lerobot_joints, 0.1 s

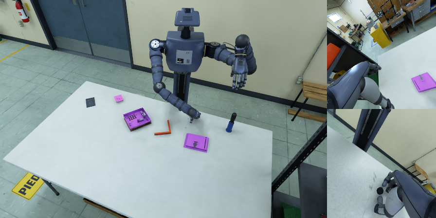R joints 56 -6 -93 54 -80 78 76, 375 111 759, 0 0 -100, -94 35 0, 17, tips 17 24 107, 17 69 108, 6 44 74, -10 40 66, -21 39 60. L joints 91 42 -38 92 63 -115 32, 554 288 1317, 0 0 -100, -100 0 0, 96, tips 15 12 123, 21 -106 124, 4 -106 125, -13 -107 122, -28 -104 102. Torso joints 742. Base. Camera 1526 -25 2042, -70 -7 -71, -10 100 0
{"right_j1.pos": 56.3, "right_j2.pos": -5.9, "right_j3.pos": -93.0, "right_j4.pos": 53.9, "right_j5.pos": -80.4, "right_j6.pos": 77.7, "right_j7.pos": 75.6, "right_grip.pos": 18, "right_thumb_x.pos": 16.5, "right_thumb_y.pos": 24.3, "right_thumb_z.pos": 106.7, "right_index_x.pos": 17.0, "right_index_y.pos": 69.3, "right_index_z.pos": 107.6, "right_middle_x.pos": 6.4, "right_middle_y.pos": 43.6, "right_middle_z.pos": 74.3, "right_ring_x.pos": -9.9, "right_ring_y.pos": 40.2, "right_ring_z.pos": 66.0, "right_little_x.pos": -21.1, "right_little_y.pos": 39.1, "right_little_z.pos": 59.9, "left_j1.pos": 91.2, "left_j2.pos": 42.2, "left_j3.pos": -37.6, "left_j4.pos": 92.2, "left_j5.pos": 62.8, "left_j6.pos": -114.8, "left_j7.pos": 31.9, "left_grip.pos": 100, "left_thumb_x.pos": 15.1, "left_thumb_y.pos": 12.0, "left_thumb_z.pos": 123.1, "left_index_x.pos": 21.1, "left_index_y.pos": -105.7, "left_index_z.pos": 124.2, "left_middle_x.pos": 4.0, "left_middle_y.pos": -106.2, "left_middle_z.pos": 125.3, "left_ring_x.pos": -12.5, "left_ring_y.pos": -106.9, "left_ring_z.pos": 121.5, "left_little_x.pos": -28.1, "left_little_y.pos": -104.4, "left_little_z.pos": 102.2, "t1.pos": 742.4, "forward.pos": 0.0, "left.pos": 0.0, "turn_left.pos": 0.0}

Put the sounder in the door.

{"right_j1.pos": 56.2, "right_j2.pos": -6.0, "right_j3.pos": -93.0, "right_j4.pos": 53.8, "right_j5.pos": -80.5, "right_j6.pos": 77.7, "right_j7.pos": 75.5, "right_grip.pos": 17, "right_thumb_x.pos": 17.0, "right_thumb_y.pos": 25.7, "right_thumb_z.pos": 106.7, "right_index_x.pos": 16.9, "right_index_y.pos": 69.0, "right_index_z.pos": 107.8, "right_middle_x.pos": 6.4, "right_middle_y.pos": 43.7, "right_middle_z.pos": 74.7, "right_ring_x.pos": -9.9, "right_ring_y.pos": 40.2, "right_ring_z.pos": 66.2, "right_little_x.pos": -20.6, "right_little_y.pos": 39.5, "right_little_z.pos": 60.0, "left_j1.pos": 91.2, "left_j2.pos": 42.2, "left_j3.pos": -37.6, "left_j4.pos": 92.2, "left_j5.pos": 62.8, "left_j6.pos": -114.8, "left_j7.pos": 31.9, "left_grip.pos": 100, "left_thumb_x.pos": 15.0, "left_thumb_y.pos": 12.0, "left_thumb_z.pos": 123.1, "left_index_x.pos": 21.1, "left_index_y.pos": -105.7, "left_index_z.pos": 124.2, "left_middle_x.pos": 4.0, "left_middle_y.pos": -106.2, "left_middle_z.pos": 125.3, "left_ring_x.pos": -12.6, "left_ring_y.pos": -106.9, "left_ring_z.pos": 121.5, "left_little_x.pos": -28.1, "left_little_y.pos": -104.4, "left_little_z.pos": 102.2, "t1.pos": 742.4, "forward.pos": 0.0, "left.pos": 0.0, "turn_left.pos": 0.0}
